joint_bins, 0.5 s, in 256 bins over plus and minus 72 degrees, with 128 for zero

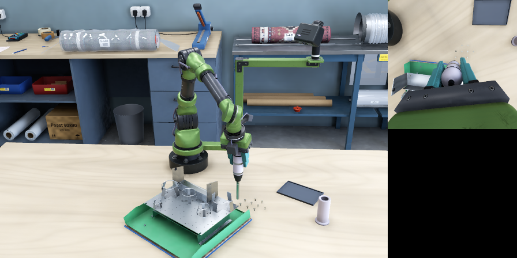R joints -17 18 15 98 -17 92 20, 292 224 189, -31 11 -95, 33 94 0, 38. Camera 1553 246 907, -90 -13 -42, -12 99 -4

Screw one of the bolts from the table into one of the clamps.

127 131 129 129 129 123 128 77
